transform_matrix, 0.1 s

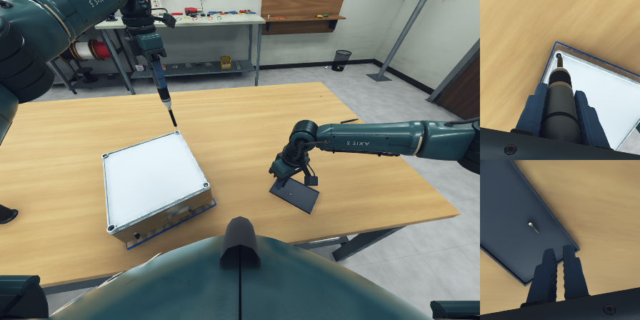R 434 -134 45, -1 11 -99, -54 84 10, 9. L 628 239 302, -1 -1 -100, -77 -63 1, 29. Base. Head 0 48. Camera 109 0 527, 67 0 -74, 0 -100 0
right matrix: -0.842 -0.539 -0.011 0.434 -0.537 0.837 0.107 -0.134 -0.049 0.096 -0.994 0.045; gripper: 0.009
left matrix: 0.634 -0.773 -0.006 0.628 -0.773 -0.634 -0.008 0.239 0.002 0.010 -1.000 0.302; gripper: 0.029
base: 0.000 0.000 0.000
head: 0.000 0.835

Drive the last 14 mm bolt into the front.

right matrix: -0.681 -0.732 -0.004 0.428 -0.732 0.681 0.027 -0.152 -0.017 0.021 -1.000 0.042; gripper: 0.010
left matrix: 0.645 -0.764 -0.007 0.629 -0.764 -0.645 0.002 0.239 -0.006 0.004 -1.000 0.294; gripper: 0.015
